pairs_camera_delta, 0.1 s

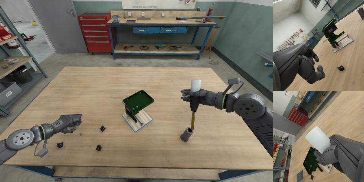R 208 9 469, -97 -2 23, 23 -21 95, 0, tips 15 45 98, 18 47 105, 4 35 100, -11 43 104, -24 57 92. L -299 181 546, 27 43 86, -59 78 -21, 6, tips 14 -26 90, 15 -53 92, 6 -36 62, -8 -34 55, -17 -33 50. Base. Camera 670, 0 -72 -69

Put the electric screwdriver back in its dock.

R: position x=+14 y=+22 z=-1 rotation rx=+11.5 ry=-0.9 rz=-0.1 thumb thumb_x=+8 thumb_y=+29 thumb_z=-25 index index_x=-2 index_y=-30 index_z=-18 middle middle_x=+0 middle_y=+0 middle_z=+0 ring ring_x=+0 ring_y=+0 ring_z=+0 little little_x=+0 little_y=-1 little_z=+0 | L: position x=+0 y=+0 z=+0 thumb thumb_x=+0 thumb_y=+0 thumb_z=+0 index index_x=+0 index_y=+0 index_z=+0 middle middle_x=-1 middle_y=+0 middle_z=+0 ring ring_x=+0 ring_y=+0 ring_z=+0 little little_x=+0 little_y=+0 little_z=+0 | base forward=+0 left=+0 turn_left=+0.0
